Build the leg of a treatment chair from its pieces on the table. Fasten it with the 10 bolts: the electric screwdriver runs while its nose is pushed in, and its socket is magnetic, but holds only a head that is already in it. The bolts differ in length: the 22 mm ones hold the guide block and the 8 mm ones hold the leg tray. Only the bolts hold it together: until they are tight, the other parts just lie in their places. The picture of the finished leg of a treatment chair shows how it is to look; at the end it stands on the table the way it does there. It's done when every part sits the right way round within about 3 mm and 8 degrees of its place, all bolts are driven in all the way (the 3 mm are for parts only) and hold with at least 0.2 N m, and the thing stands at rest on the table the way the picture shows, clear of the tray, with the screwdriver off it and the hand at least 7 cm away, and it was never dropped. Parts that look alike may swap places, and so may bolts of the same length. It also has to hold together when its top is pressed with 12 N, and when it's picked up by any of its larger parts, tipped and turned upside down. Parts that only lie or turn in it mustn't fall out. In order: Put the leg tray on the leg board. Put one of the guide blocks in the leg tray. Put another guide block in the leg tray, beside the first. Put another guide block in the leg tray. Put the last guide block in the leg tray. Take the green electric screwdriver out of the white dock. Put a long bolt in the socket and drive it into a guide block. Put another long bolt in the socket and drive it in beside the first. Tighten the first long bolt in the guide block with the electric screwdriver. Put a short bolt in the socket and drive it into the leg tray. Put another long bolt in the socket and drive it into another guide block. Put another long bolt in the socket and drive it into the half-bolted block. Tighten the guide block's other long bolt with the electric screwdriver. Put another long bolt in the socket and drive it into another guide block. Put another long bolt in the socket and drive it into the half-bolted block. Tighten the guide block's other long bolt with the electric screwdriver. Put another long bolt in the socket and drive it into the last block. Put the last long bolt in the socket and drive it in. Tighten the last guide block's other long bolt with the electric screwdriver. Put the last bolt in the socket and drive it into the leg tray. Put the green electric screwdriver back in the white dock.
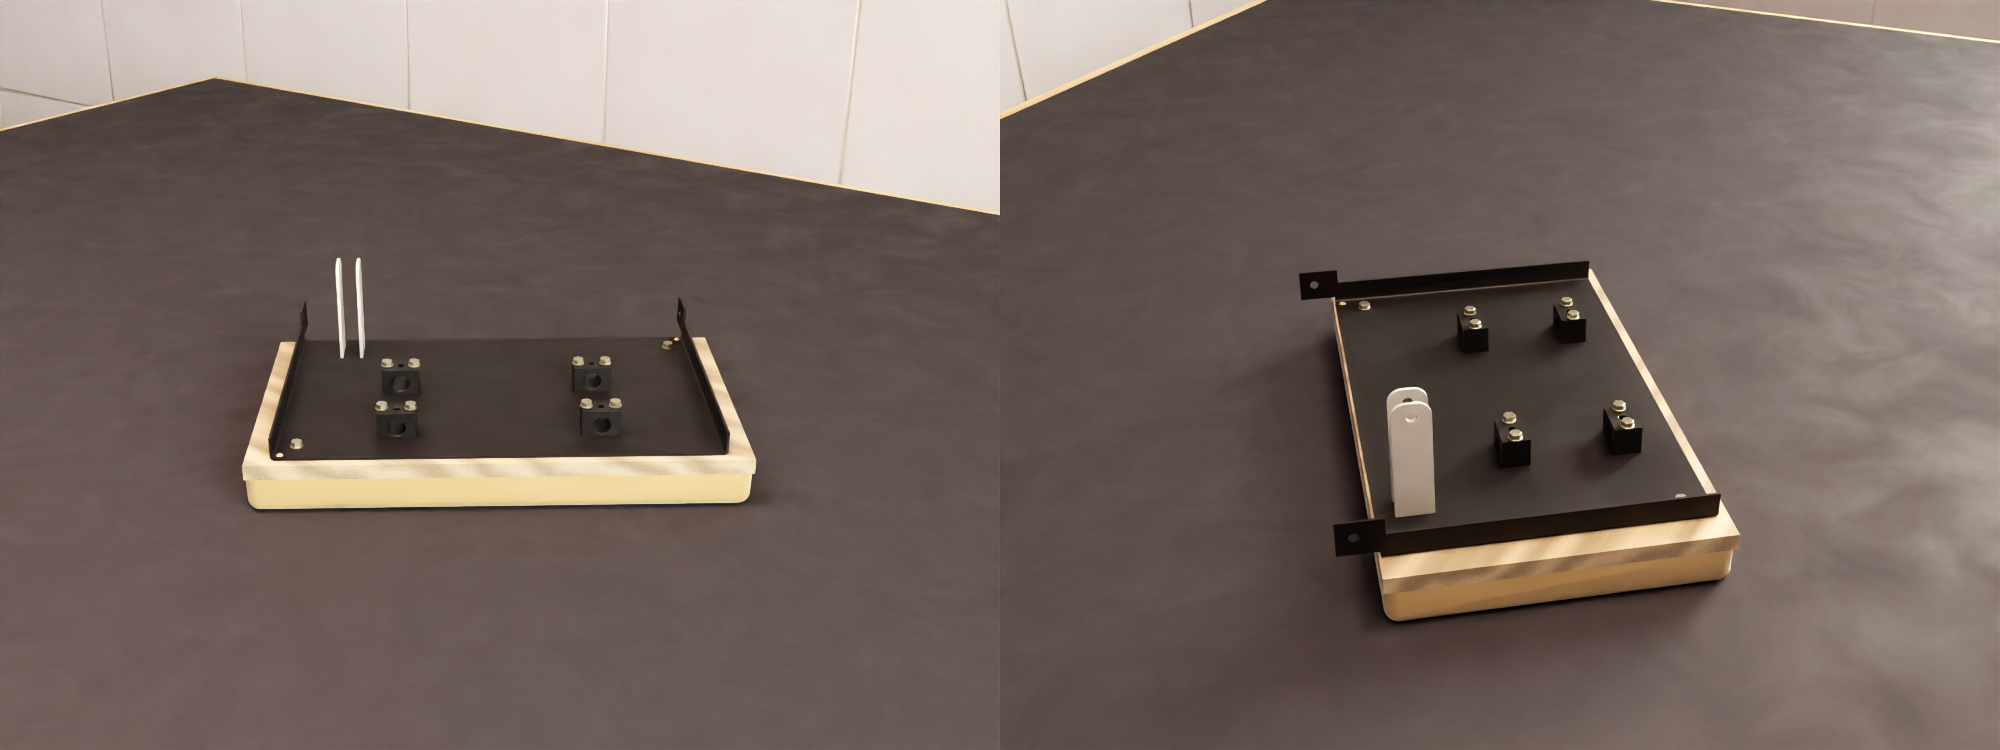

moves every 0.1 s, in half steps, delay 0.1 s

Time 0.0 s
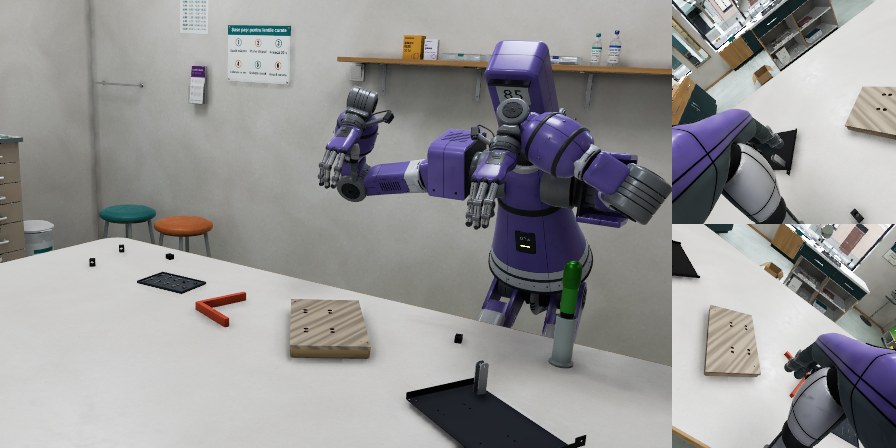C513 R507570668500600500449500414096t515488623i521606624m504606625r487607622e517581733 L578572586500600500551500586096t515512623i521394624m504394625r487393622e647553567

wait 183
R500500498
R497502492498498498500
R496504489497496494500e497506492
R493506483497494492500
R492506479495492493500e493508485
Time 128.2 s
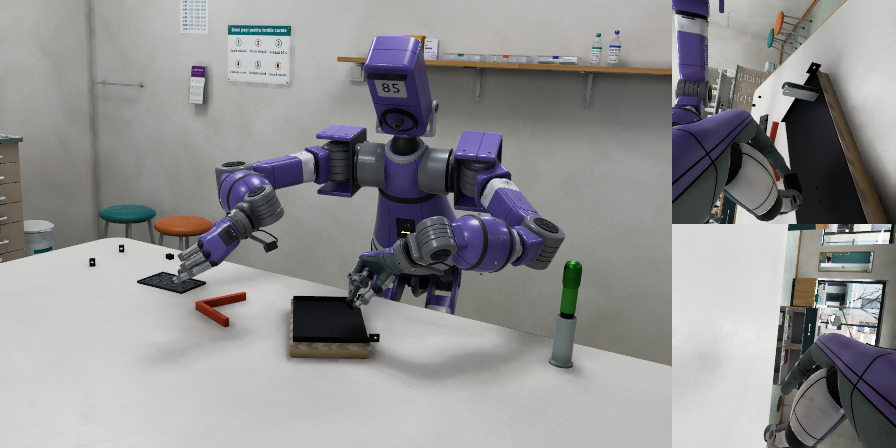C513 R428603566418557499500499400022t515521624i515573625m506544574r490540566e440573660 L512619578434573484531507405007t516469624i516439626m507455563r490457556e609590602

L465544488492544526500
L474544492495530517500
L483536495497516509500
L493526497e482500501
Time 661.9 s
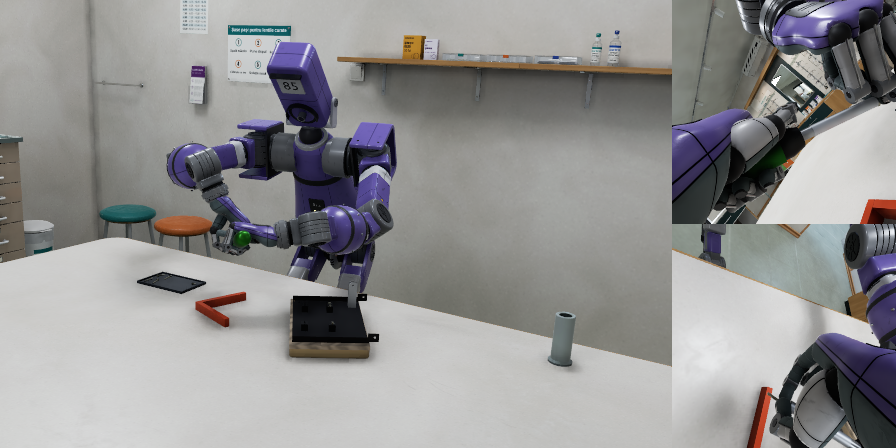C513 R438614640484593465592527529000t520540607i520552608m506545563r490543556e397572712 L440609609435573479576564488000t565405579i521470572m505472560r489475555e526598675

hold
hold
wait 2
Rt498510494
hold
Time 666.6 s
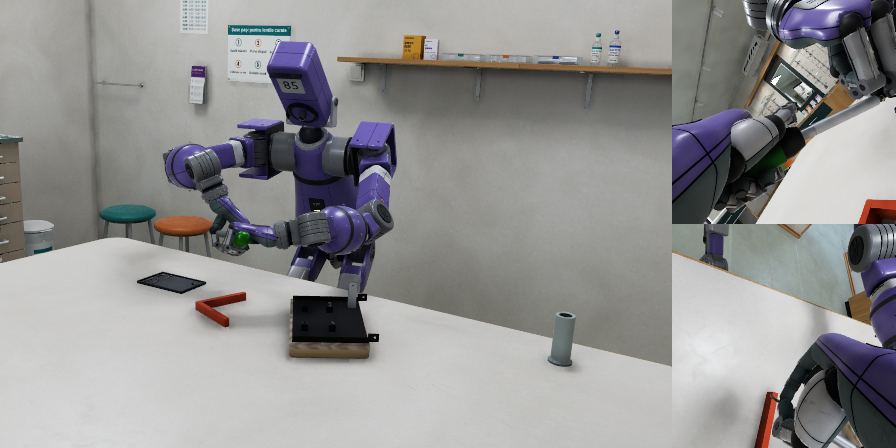C513 R438615642484592465592527529000t517539606i519552608m506544568r490541561e395572714 L440609609436573479576563488000t565405579i521470572m505472560r489475555e527598675

R501498496t501510494i501492495m500500499r500500499
R503496493t501512493i502490493m500501498r500501497
R503496491m500500497
R505494491t503510494i498491494m500500497r500501497
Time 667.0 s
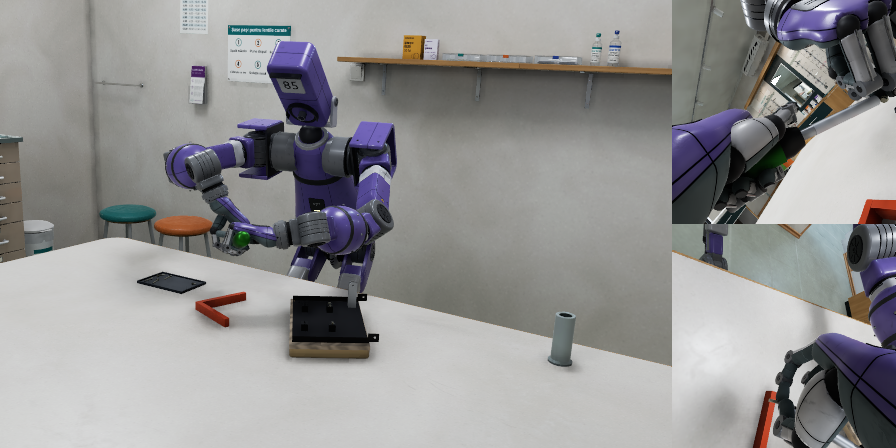C513 R438614641484592465592527529000t515541605i522551608m506544566r490542559e396572713 L440609609436573478576563488000t565405579i521470572m505472560r489475555e527598675

R506494489t504507496i500492495m500501498
R508492486t504504498i500495497m500501500
R508492486t504504498i501496498m500500502r500499502
R506490487t502504498m500499504r500499503
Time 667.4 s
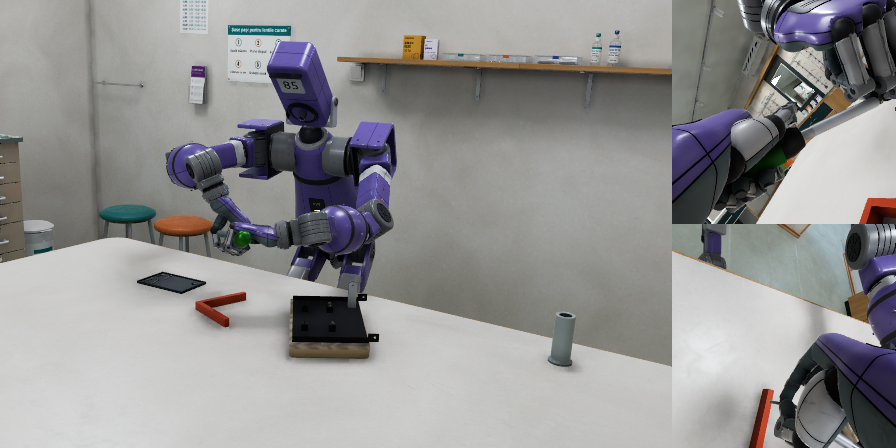C513 R439614640484593466592527529000t517540606i519552608m507545564r490543557e398571712 L440609608435573479576564488000t565405579i521470572m505472560r489475555e526597675

R506492487r500499503 L495502505500500498500
R506492487t499506497
Rt499507496 L495502507
R501494496i501495498
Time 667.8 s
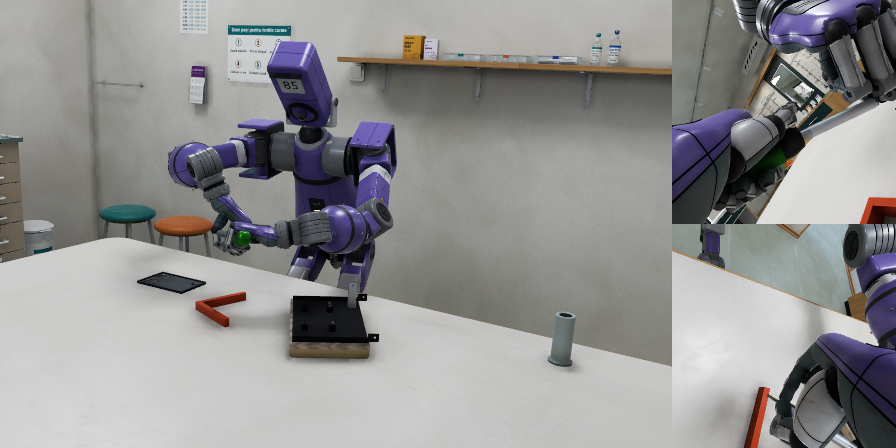C513 R439613638484593466592527530000t519539607i520552608m507544568r490541560e400571711 L441608608436574479576563488000t565405579i521470572m505472560r489475555e526597675

R500498500t499508495i501494497m500500499r500500499
R499502504
R497504507t498509494i500493496
R497502507t498510494m500501499r500501499
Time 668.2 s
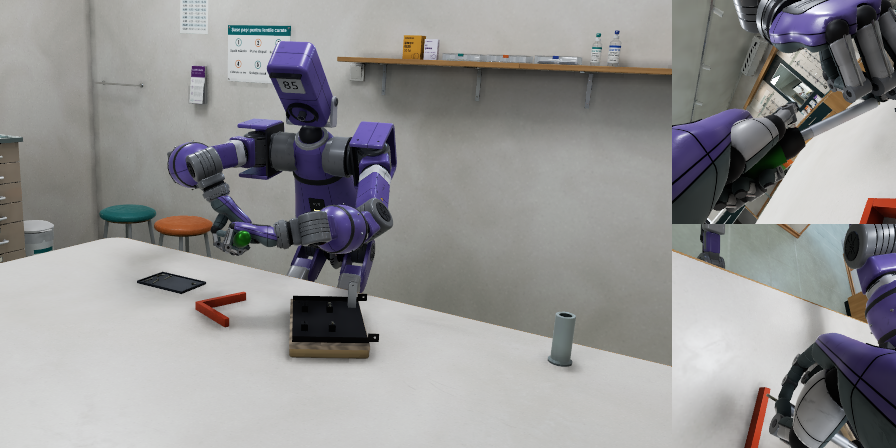C513 R439613639484592465592527529000t520540607i521552608m507544567r490541559e398571712 L440609608436574479577563488000t565405579i521470572m505472560r489475555e526597675

Rt499510493i501492495m500501498
Rt499508495i501494497r500500499
Rt499505497i501497499m500499500
Rm500499502r500499501
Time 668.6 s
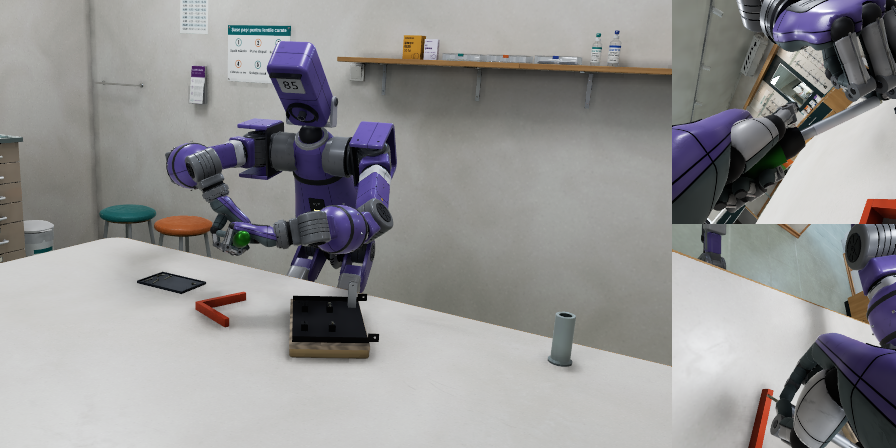C513 R438614640484592465592527529000t519540607i519551607m507545565r490542558e397571713 L440609609436574479577563488000t565405579i521470572m505472560r489475555e526597675

Rt499505496m500499503r500499502
Rr500499502
Rt499506496
Ri500496498
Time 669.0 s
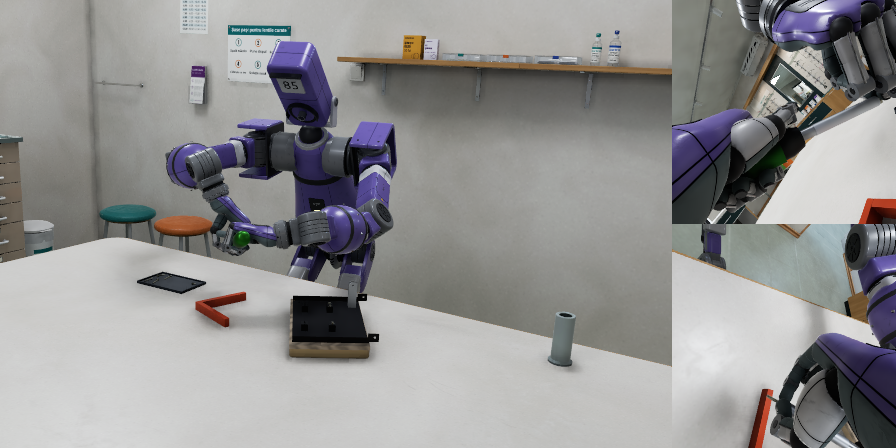C513 R438614640484592465592527529000t519540607i520552608m507543568r490541560e397571713 L440609609436574479577563488000t565405579i521470572m505472560r489475555e526597675

R500500502t499507496i500495497m500501499r500501499
R499504506m500501498r500501498
R496508511t500505498m500500497r500501498
R496510511t499502499i500499499m500500497r500501498
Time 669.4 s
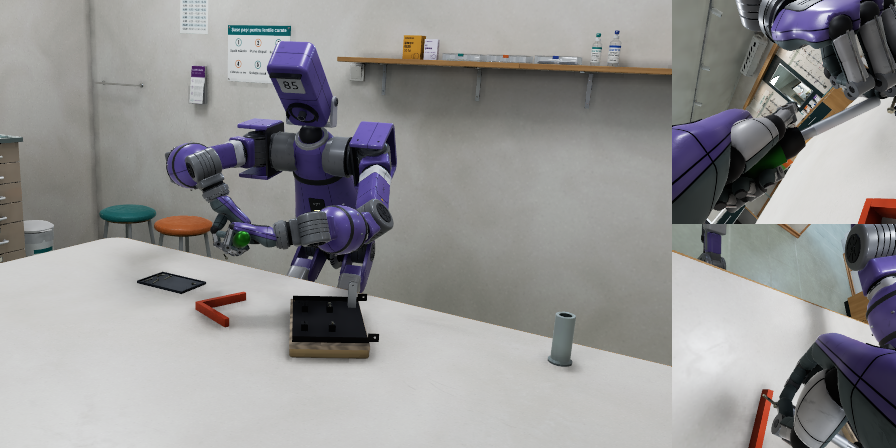C513 R438614641484592465592527529000t518541606i519551607m507544567r490542559e396572713 L440609609436574479577563487000t565405579i521470572m505472560r489475555e526597675

Rm500500499r500500499
R500498498m500500502r500500501
Rr500499502
Rm500500502r500499502
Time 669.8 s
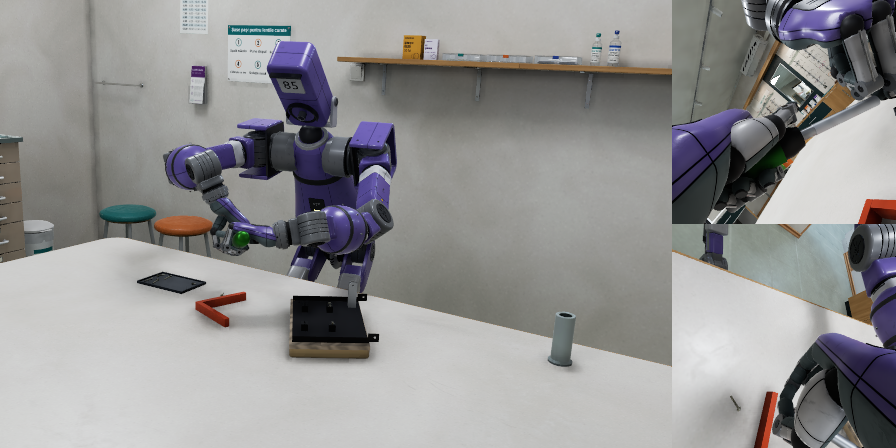C513 R438615642484592465592527529000t518541606i519551607m507544566r490542558e396572714 L440609609436574479577563488000t565405579i521470572m505472560r489475555e526598675

hold
Rm500500501r500500501
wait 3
Rt500501499
R503492504t500499500i500501500m500500502r500500501
R505482507t500495501i499506501m500499503r500499504
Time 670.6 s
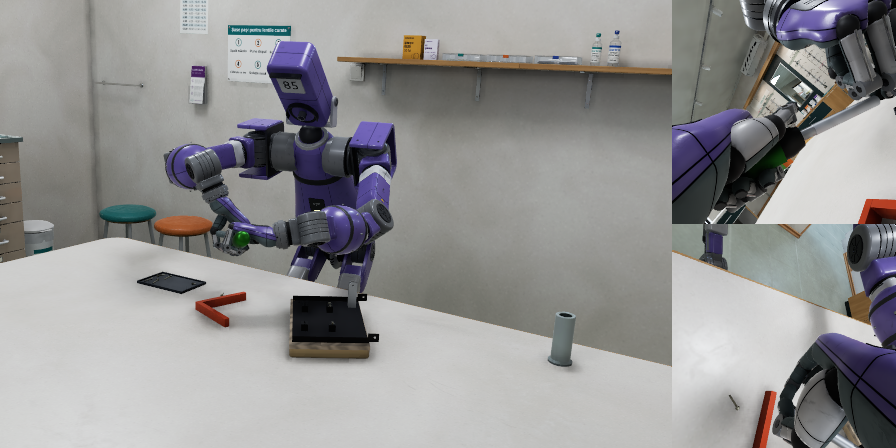C513 R438614642484592465592527529000t518541606i519552607m507544568r490541561e395572714 L440609609436574479577563488000t565405579i521470572m505472560r489475555e526598675

R506468513t500492501i499509501m499500505r500499505
R505460517t500493501i499508501m499500505
R505462515t500496500i499505500m500500502r500500502
R506472509m500500501
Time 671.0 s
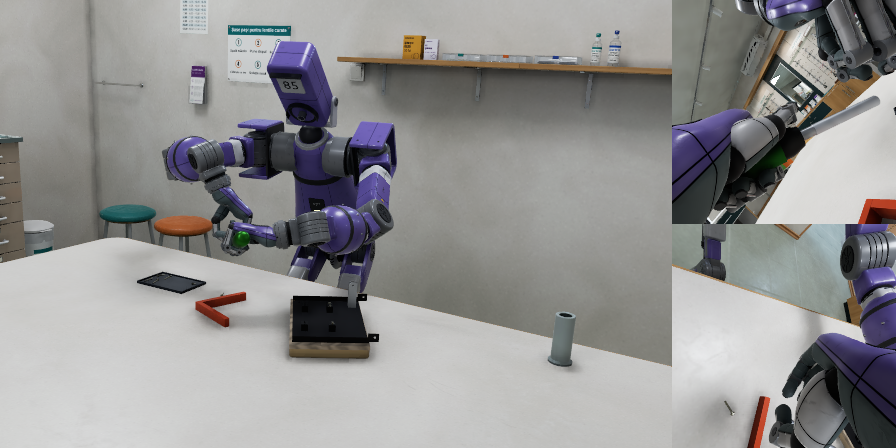C513 R439607645484592465592527529004t517533607i518561608m506543574r490540566e394569715 L440609609436574479577563488000t565405579i521470572m505472560r489475555e526598675

R503486506
R502494502
hold
hold
hold
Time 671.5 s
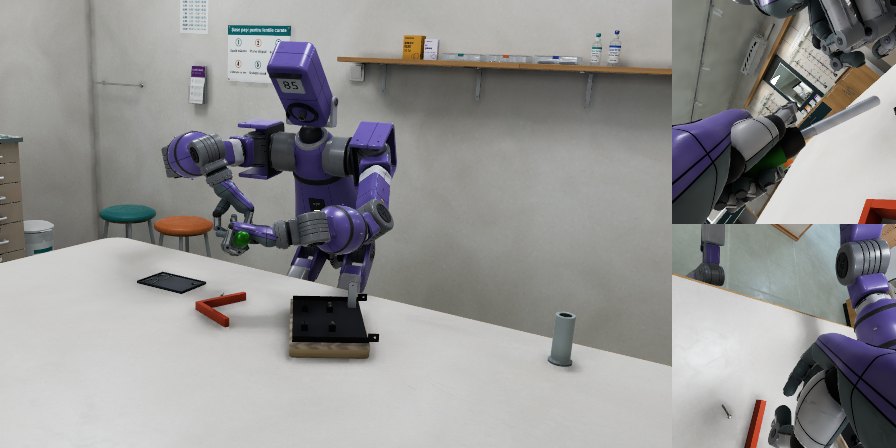C513 R440605645484592465592527529005t518533607i518562608m506543574r490540566e394568715 L440609609436574479577563488000t565405579i521470572m505472560r489475555e526598675

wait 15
R498496500
R496488503500504500500
R489474506500512498500
R476460512499526494500
R458454517499542492500e455480536
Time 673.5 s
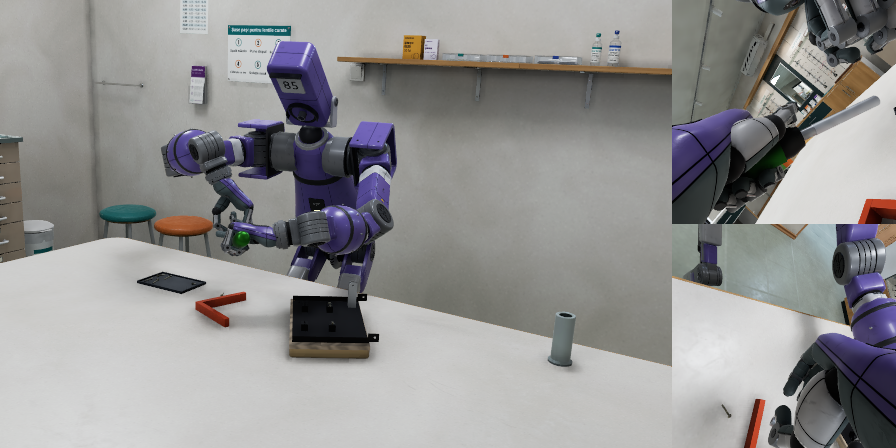C513 R438602646483592466594526524005t518533607i518562608m506543574r490540566e391567717 L440609609436574479577563488000t565405579i521470572m505472560r489475555e526598675

R441458522498556490500
R427468525498564488500
R422482528496566487500
R420492530496568489500
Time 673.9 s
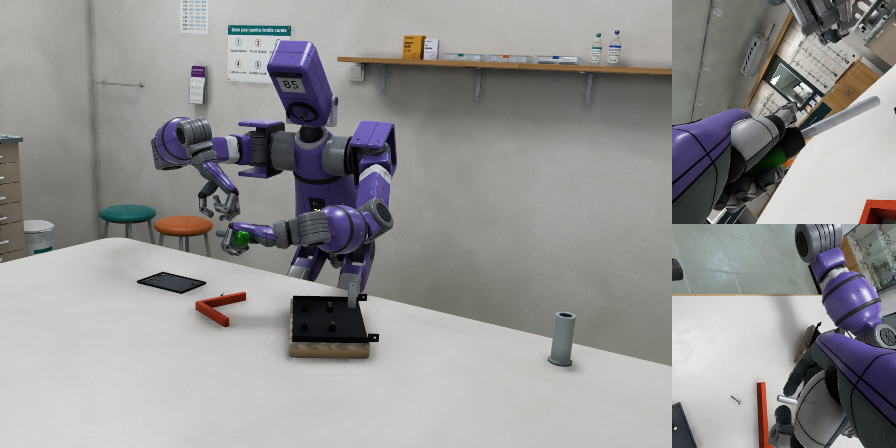C513 R425594651478593472597519485005t518533607i518562608m506543574r490540566e379565729 L440609609436574479577563488000t565405579i521470572m505472560r489475555e526597675

R418500532494568489500e441500581
R417508535492568491500
R415516535490568491500
R417522535490566491500
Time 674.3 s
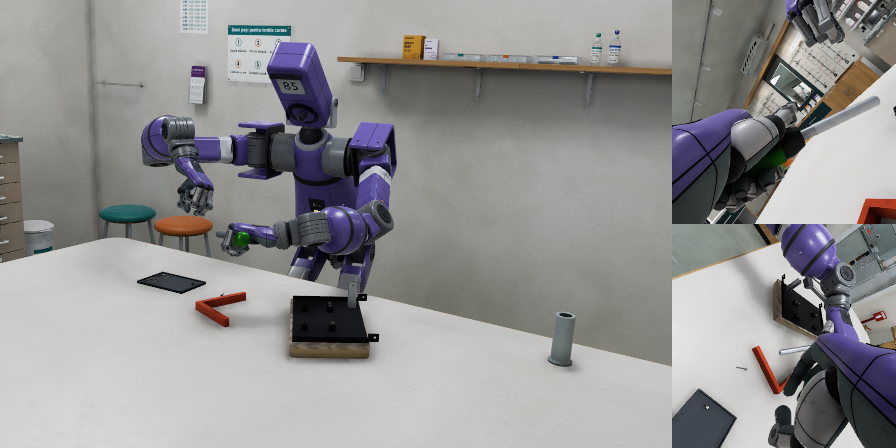C513 R408595658472594479580510441005t518533607i518562608m506543574r490540566e368566745 L440609609436574479577563488000t565405579i521470572m505472560r489475555e527598675

R418536532491566493500
R428544529491560495500
R441554522491548497500
R458552517493534497500
